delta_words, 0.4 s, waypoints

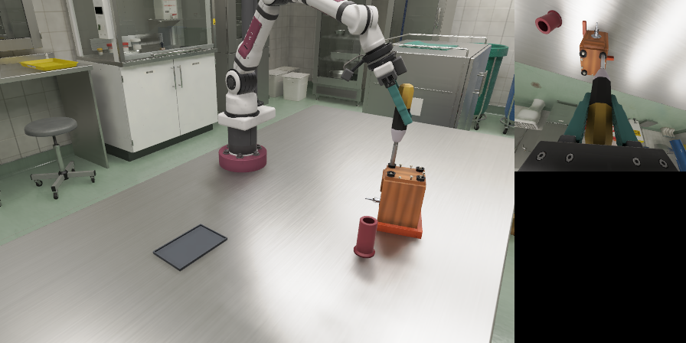R 352 252 833, 49 86 -18, 34 0 94, 34. Camera 530, 0 43 90, 100 0 0

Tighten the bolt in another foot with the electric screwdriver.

R right 2 down 8 tipaway 0 close 33
